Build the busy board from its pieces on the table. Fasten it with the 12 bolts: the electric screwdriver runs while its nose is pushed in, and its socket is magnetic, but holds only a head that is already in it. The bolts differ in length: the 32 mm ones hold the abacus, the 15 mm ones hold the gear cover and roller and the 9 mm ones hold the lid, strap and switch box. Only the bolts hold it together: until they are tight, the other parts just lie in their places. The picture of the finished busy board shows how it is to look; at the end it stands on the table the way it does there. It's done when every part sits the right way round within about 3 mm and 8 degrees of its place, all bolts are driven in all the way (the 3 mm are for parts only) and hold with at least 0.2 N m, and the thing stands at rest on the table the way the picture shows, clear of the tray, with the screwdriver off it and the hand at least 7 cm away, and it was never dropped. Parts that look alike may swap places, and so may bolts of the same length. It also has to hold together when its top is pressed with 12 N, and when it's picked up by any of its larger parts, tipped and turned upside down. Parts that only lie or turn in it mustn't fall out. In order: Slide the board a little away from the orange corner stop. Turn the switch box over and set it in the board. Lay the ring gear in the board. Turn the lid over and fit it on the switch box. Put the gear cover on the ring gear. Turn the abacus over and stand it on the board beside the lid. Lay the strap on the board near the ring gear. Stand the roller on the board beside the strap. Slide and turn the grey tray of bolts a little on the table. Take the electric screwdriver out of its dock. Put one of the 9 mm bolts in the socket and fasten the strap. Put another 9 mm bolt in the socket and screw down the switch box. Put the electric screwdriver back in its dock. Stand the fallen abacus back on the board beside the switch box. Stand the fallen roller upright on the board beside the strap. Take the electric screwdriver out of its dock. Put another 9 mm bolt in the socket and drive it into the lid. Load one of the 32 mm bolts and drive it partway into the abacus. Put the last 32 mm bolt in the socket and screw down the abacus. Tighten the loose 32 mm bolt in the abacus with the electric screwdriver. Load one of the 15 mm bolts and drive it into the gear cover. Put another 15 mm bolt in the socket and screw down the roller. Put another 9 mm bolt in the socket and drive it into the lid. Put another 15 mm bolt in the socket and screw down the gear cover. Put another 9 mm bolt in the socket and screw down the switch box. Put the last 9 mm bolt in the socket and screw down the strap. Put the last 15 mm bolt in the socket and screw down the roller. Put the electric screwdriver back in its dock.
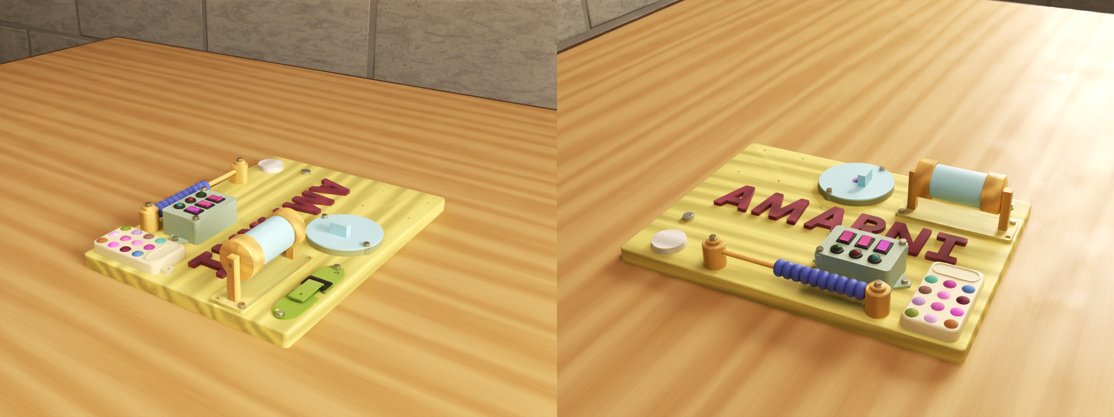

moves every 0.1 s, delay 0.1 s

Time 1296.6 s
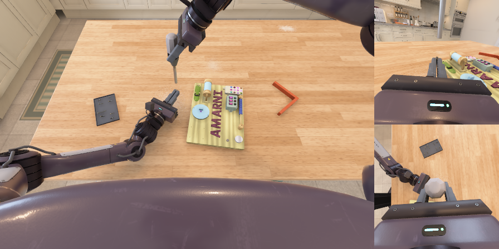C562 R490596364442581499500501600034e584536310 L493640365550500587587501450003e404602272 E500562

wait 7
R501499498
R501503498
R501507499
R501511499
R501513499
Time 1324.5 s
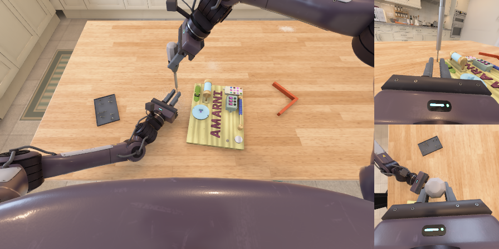C562 R490603364442581500500500600034e584540311 L493641365550500587587501450016e404602272 E500562

R502487497
R507486494
R514488492e512493494
R523492488
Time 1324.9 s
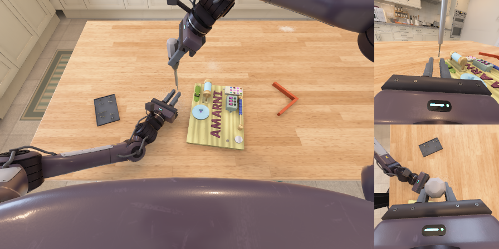C562 R491599363442581500500500600034e586538310 L493641365550500587587501450016e404602272 E500562

R531498483
R536501480
R538503479
R539503479
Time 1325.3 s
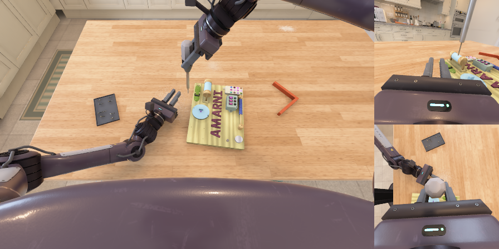C562 R503598357442581500500500600034e598537304 L493641365550500587587501450016e404602272 E500562

R539504479
R539505478e530503474
R539505477499500501500
R539503478
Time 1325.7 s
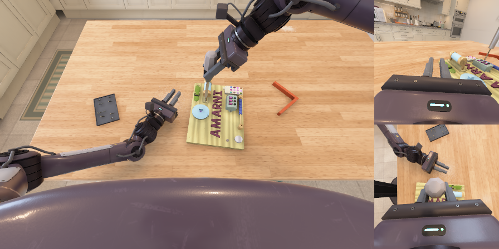C562 R521600348442581500500500600034e612539293 L493640365550500587587501450016e404602272 E500562

R538504479
R537504479
R538503478
R537503479e517502469
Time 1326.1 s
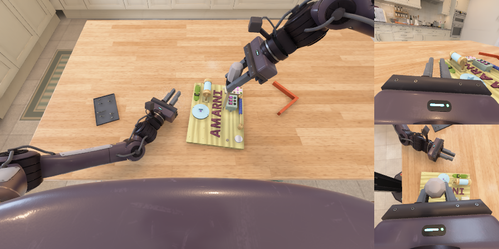C562 R537602339441581500500501600034e624542279 L493640365550500587587501450016e403602272 E500562

R535505481
R528508485
R519513489
R511514494
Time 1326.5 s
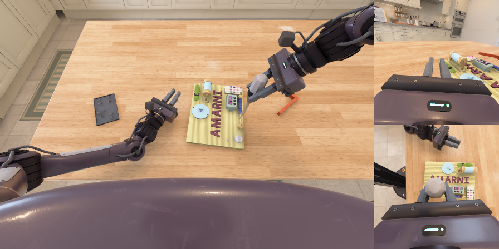C562 R553605332441580500500501600034e630544266 L493640366550500587587501450016e403602273 E500562

R504512497
R500508498
R499505498
hold
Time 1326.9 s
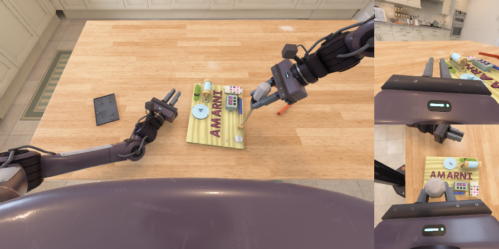C562 R556611330441581499500501600034e631546264 L493640366550500587587501450016e403602273 E500562

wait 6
R499499499
hold
hold
R500498499
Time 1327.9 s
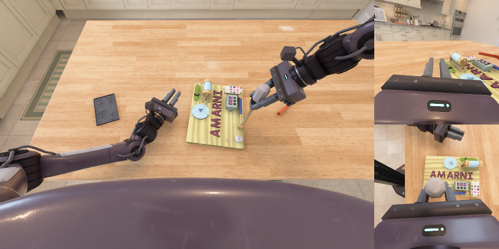C562 R556612330441581499500501600034e631546264 L493640366550500587587501450016e403602273 E500562

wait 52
R498499501
R497500502
R498501501
hold
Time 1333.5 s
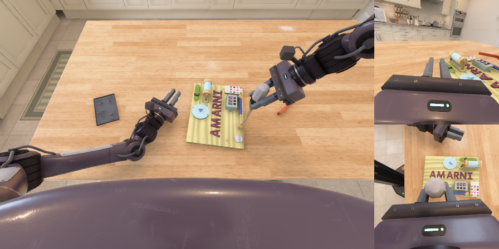C562 R555612331441581499500501600034e631546265 L493640366550500587587501450016e403602273 E500562

R500500499
hold
hold
R499500499
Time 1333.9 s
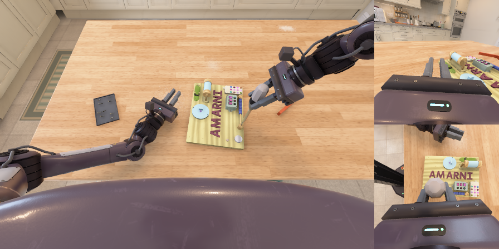C562 R555613331441581499500501600034e631546265 L493640366550500587587501450016e403602273 E500562

hold
hold
hold
hold
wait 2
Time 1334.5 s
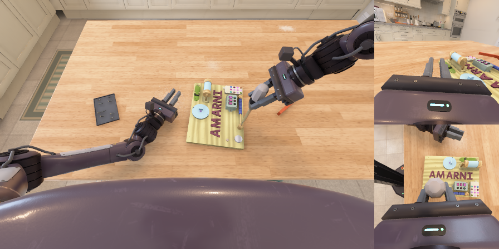C562 R555613331441581499500501600034e631546265 L493640366550500587587501450016e403602273 E500562

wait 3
R500498498
R500496498
R499495499
hold
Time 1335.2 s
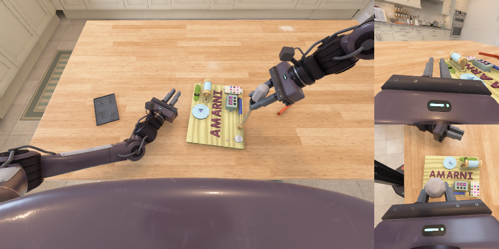C562 R556613331441581499500501600034e631546265 L493640366550500587587501450016e403602273 E500562

R498497498
R499498497
R499499497
R499500498
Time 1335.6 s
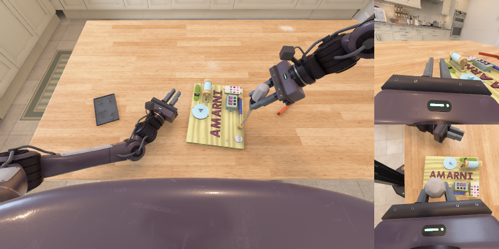C562 R555612330441581499500501600034e631546265 L493640366550500587587501450016e403602273 E500562

R499501499
R499501499
R499501499
hold
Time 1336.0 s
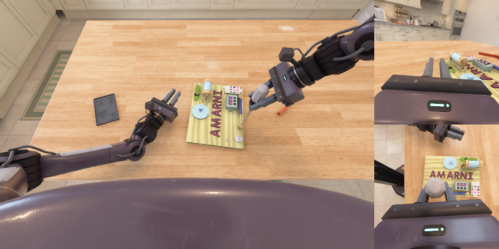C562 R555613330441581499500501600034e631546265 L493640366550500587587501450016e403602273 E500562

hold
hold
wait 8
R500500499
R500502499
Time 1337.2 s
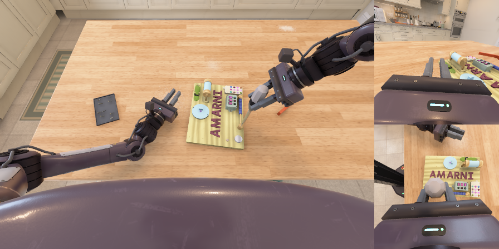C562 R555613330441581499500501600034e631547265 L493640366550500587587501450016e403602273 E500562

R500503499
R499503499
R499503499
R499503498
